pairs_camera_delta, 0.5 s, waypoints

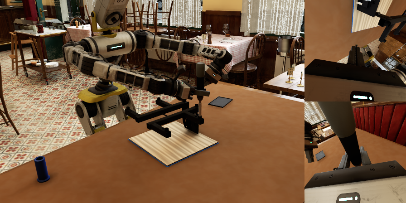R 214 -39 1215, 94 11 32, 26 34 -90, 29. L 238 -65 1542, -61 77 20, -71 -42 -56, 2. Base. Camera 690, -4 -93 -37

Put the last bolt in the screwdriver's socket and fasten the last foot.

R: position x=+0 y=+1 z=+0 rotation rx=+0.0 ry=-0.1 rz=+0.1 grip=-29 | L: position x=-37 y=-3 z=-43 rotation rx=-23.0 ry=+21.4 rz=+12.7 grip=-2 | base forward=+0 left=+0 turn_left=+0.0
